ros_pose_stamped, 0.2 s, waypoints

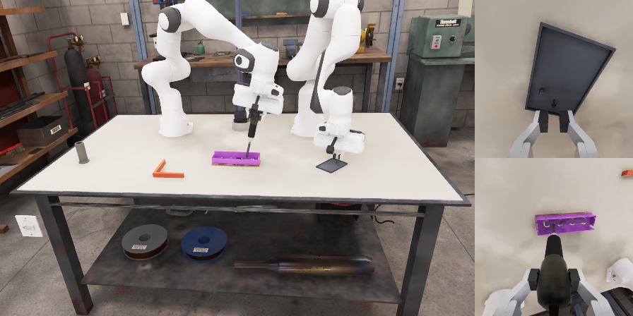R 438 118 219, -2 -22 -97, -7 -97 22, 35. L 420 456 36, 0 0 -100, -44 -90 0, 14. Camera 1770 240 674, -89 -14 -43, -13 99 -5
right_pose: {position: {x: 0.4384, y: 0.1177, z: 0.2188}, orientation: {x: 0.993, y: -0.036, z: -0.006, w: 0.112}}
right_gripper: {position: 0.0351}
left_pose: {position: {x: 0.4204, y: 0.4559, z: 0.0358}, orientation: {x: -0.974, y: 0.227, z: 0.001, w: 0.001}}
left_gripper: {position: 0.0137}

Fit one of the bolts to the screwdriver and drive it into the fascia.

right_pose: {position: {x: 0.4396, y: 0.1164, z: 0.2174}, orientation: {x: 0.993, y: -0.035, z: -0.004, w: 0.109}}
right_gripper: {position: 0.0003}
left_pose: {position: {x: 0.4211, y: 0.4557, z: 0.0366}, orientation: {x: -0.974, y: 0.227, z: 0.002, w: 0.001}}
